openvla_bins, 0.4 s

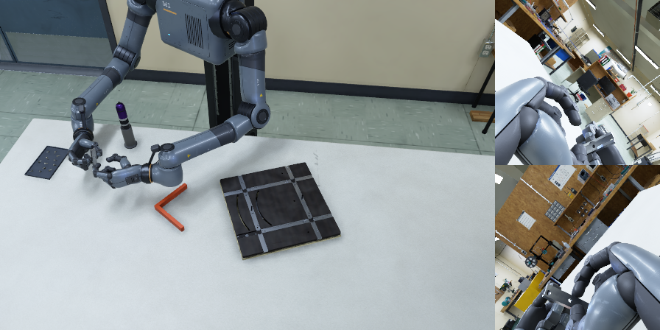R -490 -14 1332, 81 43 -41, -59 59 -55, 1, tips 17 32 107, 25 56 109, 6 44 69, -13 41 62. L -457 -8 1312, -81 -43 41, 59 -59 55, 12, tips 18 -27 107, 26 -66 109, 6 -44 75, -13 -40 67. Base. Camera 1087, 0 -69 -73

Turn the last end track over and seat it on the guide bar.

128 128 128 128 128 128 0 128 128 128 128 128 128 128 128 128 128 128 128 117 120 131 130 131 131 31 128 128 128 128 128 128 128 128 128 128 128 128 128 128 128
